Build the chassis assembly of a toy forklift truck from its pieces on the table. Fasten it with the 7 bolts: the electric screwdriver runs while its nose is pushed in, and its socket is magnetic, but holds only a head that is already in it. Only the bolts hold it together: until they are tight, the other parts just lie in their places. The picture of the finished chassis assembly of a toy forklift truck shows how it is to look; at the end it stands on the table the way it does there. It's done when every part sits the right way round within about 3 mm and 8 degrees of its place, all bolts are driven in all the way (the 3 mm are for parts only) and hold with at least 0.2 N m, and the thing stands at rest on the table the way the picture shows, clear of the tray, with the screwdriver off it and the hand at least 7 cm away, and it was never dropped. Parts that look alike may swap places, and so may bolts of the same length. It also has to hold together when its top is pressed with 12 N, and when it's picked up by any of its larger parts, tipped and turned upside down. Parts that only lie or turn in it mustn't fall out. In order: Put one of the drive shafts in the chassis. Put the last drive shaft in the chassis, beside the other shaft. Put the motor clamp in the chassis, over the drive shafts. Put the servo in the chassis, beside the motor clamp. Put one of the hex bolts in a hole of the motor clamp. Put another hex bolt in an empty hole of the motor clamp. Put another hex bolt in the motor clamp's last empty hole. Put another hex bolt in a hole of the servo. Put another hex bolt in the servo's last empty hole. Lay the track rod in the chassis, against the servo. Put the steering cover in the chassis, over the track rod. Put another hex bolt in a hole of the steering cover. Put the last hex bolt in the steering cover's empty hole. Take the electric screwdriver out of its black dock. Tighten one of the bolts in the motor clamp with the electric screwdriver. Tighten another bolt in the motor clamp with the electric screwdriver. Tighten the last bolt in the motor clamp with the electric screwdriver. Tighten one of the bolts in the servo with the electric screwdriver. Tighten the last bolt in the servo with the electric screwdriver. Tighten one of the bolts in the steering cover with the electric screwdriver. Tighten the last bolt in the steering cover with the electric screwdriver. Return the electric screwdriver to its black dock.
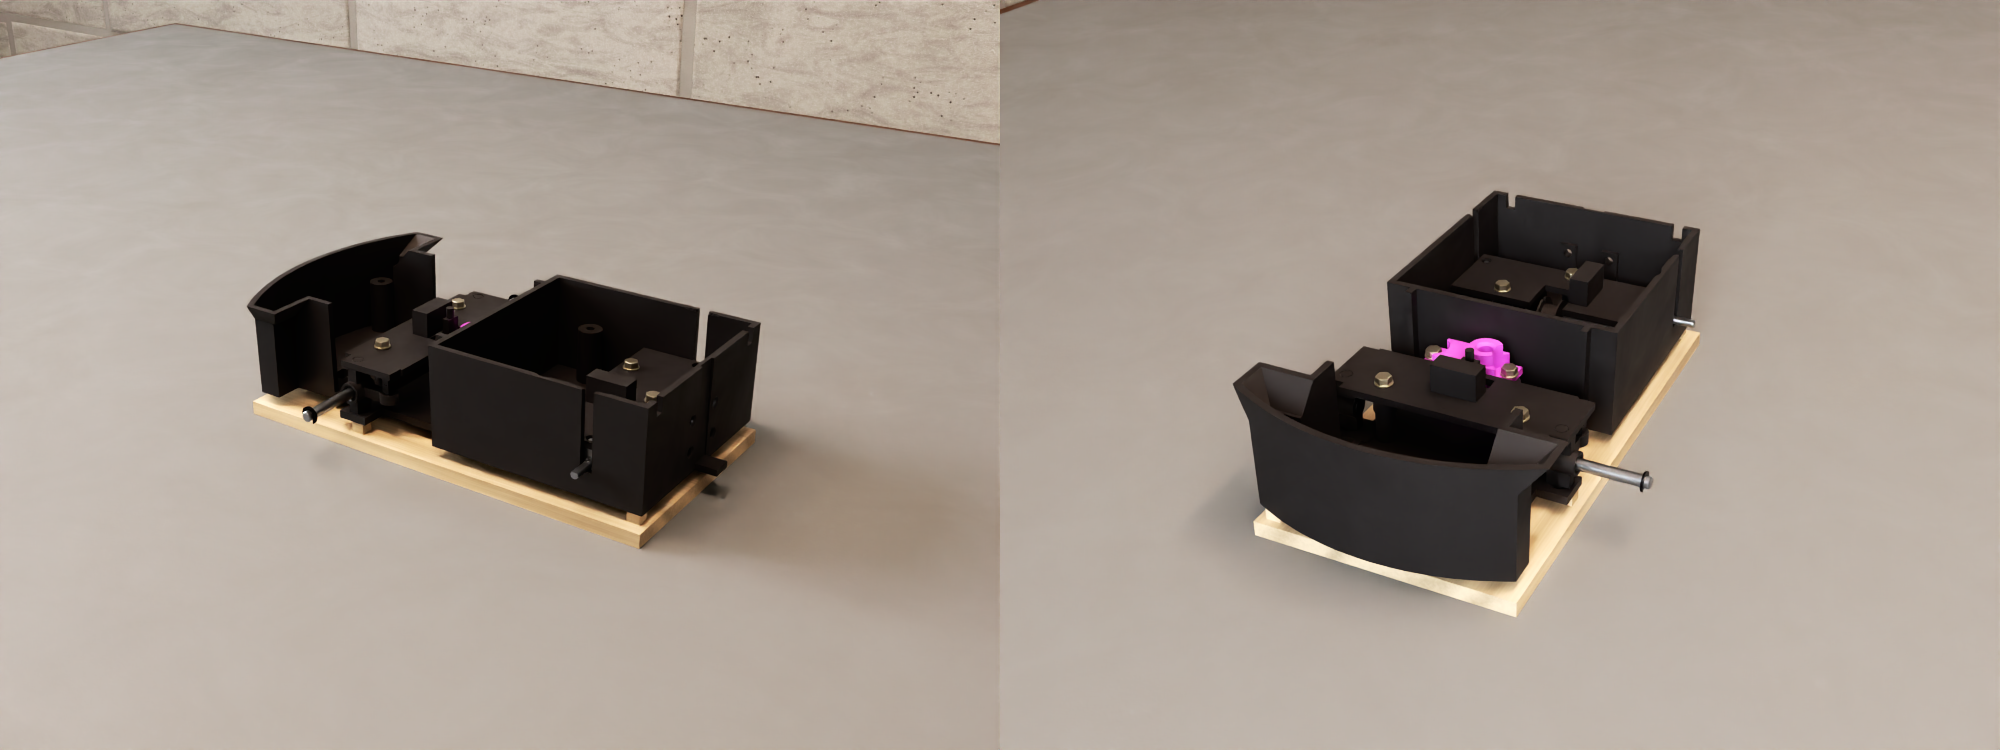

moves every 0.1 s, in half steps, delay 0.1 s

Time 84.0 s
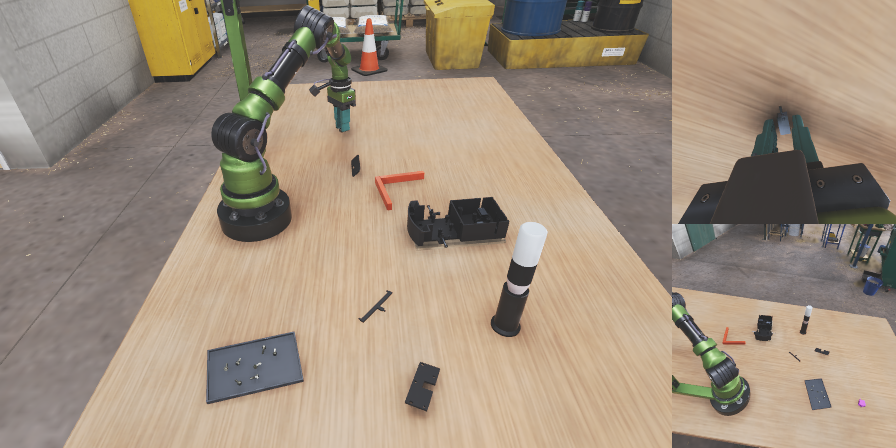C537 R498645571500600499553499415023e485553503

hold
hold
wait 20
R499496502
R499492502
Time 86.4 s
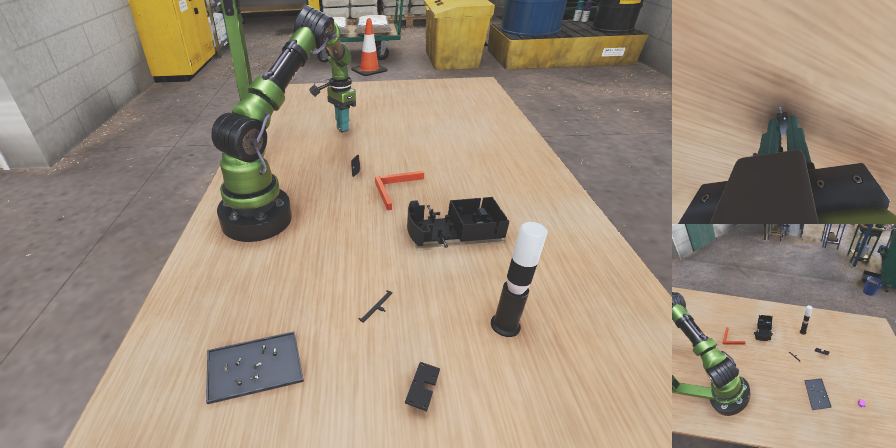C537 R498645571500600499553499415012e485552503

R504484497500502500500
R510478490500504500500
R525476475500510500500
R540476455500518500500
